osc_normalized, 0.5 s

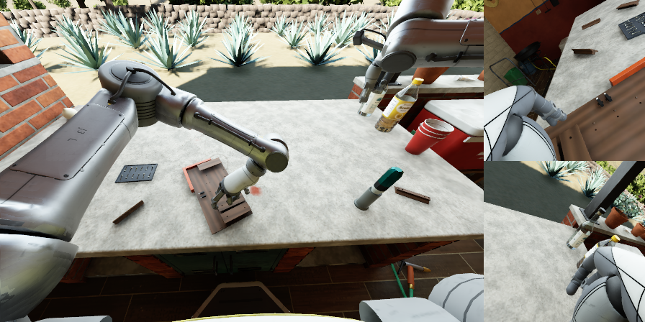R 622 -414 317, 0 0 -100, 76 -65 0, 30, tips 14 19 123, 16 83 123, 7 47 80, -11 44 71. L 439 18 56, 3 10 -99, 46 -88 -7, 104, tips 9 10 133, 26 -109 136, 7 -112 136, -11 -44 69. Base. Camera 136 -6 549, 69 -3 -72, -4 -100 0

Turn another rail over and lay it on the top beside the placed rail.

[0.000, 0.000, 0.000, 0.000, 0.000, 0.000, 0.42, 0.000, 0.000, 0.000, 0.000, 0.000, 0.000, 0.000, 0.000, 0.000, 0.000, 0.000, 0.000, 0.001, 0.001, 0.031, 0.000, 0.000, 0.000, -1.00, 0.000, 0.000, 0.000, 0.000, 0.000, 0.000, 0.000, 0.000, 0.000, 0.000, -0.002, 0.008, 0.000, 0.000, 0.000]
